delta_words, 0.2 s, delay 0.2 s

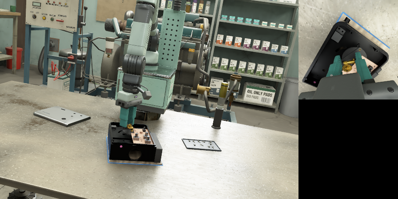R -30 406 1147, 0 100 0, 58 0 81, 33. Camera 501, 4 26 97, 99 -14 0

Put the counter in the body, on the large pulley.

R left 1 down 10 tipaway 1 close 4
